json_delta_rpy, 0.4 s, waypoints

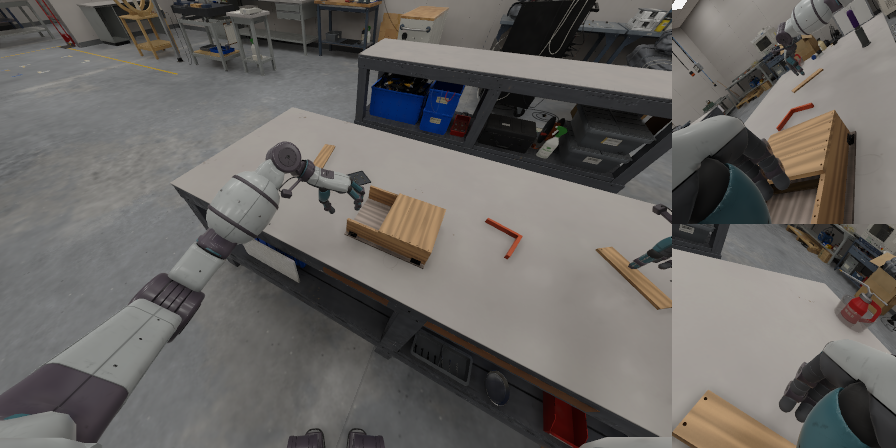R 544 -1003 75, 1 2 -100, 15 -99 -2, 72, tips 21 12 153, 30 104 155, 6 104 155. L 706 -27 164, 6 -27 -96, -2 96 -27, 66, tips 21 -15 153, 30 -101 155, 6 -101 154. Base. Head 0 50. Camera 180 0 704, 64 0 -77, 0 -100 0

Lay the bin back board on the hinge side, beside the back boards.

{"right": {"position": {"x": -2.3, "y": -13.1, "z": -3.4}, "rotation": {"roll": -0.9, "pitch": -0.1, "yaw": -2.0}, "thumb": {"thumb_x": 0.1, "thumb_y": -0.2, "thumb_z": 0.0}, "index": {"index_x": -0.1, "index_y": -0.1, "index_z": 0.0}, "middle": {"middle_x": 0.0, "middle_y": -0.1, "middle_z": 0.2}}, "left": {"position": {"x": -0.2, "y": 0.3, "z": 0.1}, "rotation": {"roll": -0.1, "pitch": 0.0, "yaw": 0.0}, "thumb": {"thumb_x": 0.1, "thumb_y": 0.4, "thumb_z": 0.0}, "index": {"index_x": 0.0, "index_y": -0.2, "index_z": 0.0}, "middle": {"middle_x": 0.1, "middle_y": 0.3, "middle_z": 0.0}}, "base": {"forward": 0.1, "left": 0.2, "turn_left": 0.0}}
